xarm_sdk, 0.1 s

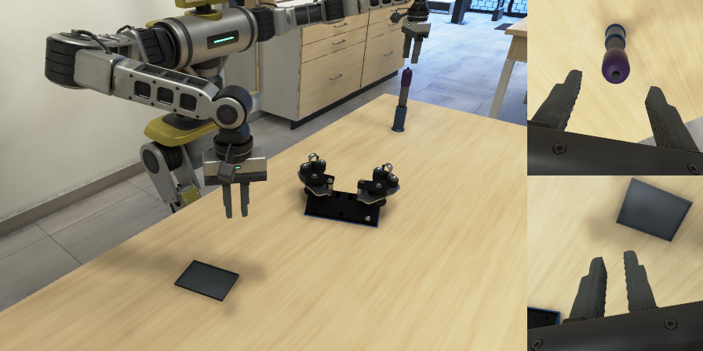R 468 -340 180, 0 0 -100, -65 -76 0, 18. L 399 605 271, 1 0 -100, -71 70 -1, 63. Base. Camera 919 -796 638, -55 66 -51, 77 64 0
right.set_servo_cartesian([468.1, -339.6, 180.3, -179.8, -0.1, -40.9])
right.set_gripper_position(142)
left.set_servo_cartesian([399.2, 605.4, 270.7, -179.6, 0.1, -134.7])
left.set_gripper_position(483)
base.move(0.0, 0.0, 0.0)

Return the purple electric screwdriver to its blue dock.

finish()
